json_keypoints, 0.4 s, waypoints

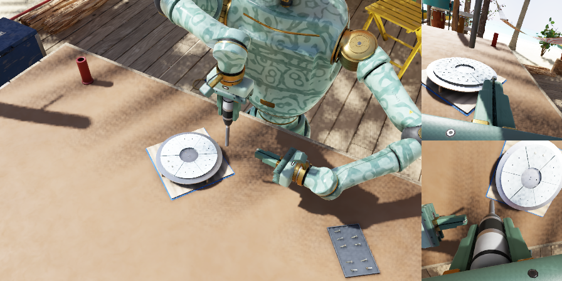R 512 15 279, 0 0 -100, 1 -100 0, 33. L 473 107 120, -7 -99 -7, -100 7 0, 2. Base. Camera 1157 340 976, -57 -34 -75, -51 86 0
{"right": {"points": [511.7, 15.1, 398.8, 511.6, 41.5, 278.8, 512.0, -11.1, 278.8]}, "left": {"points": [482.0, 226.8, 128.6, 462.3, 108.2, 120.4, 484.0, 106.6, 120.4]}, "base": [0.0, 0.0, 0.000]}

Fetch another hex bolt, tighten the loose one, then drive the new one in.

{"right": {"points": [485.4, 59.4, 399.9, 485.3, 81.4, 280.1, 485.6, 38.7, 279.8]}, "left": {"points": [479.8, 198.9, 126.6, 459.5, 80.4, 118.3, 482.4, 78.7, 118.2]}}
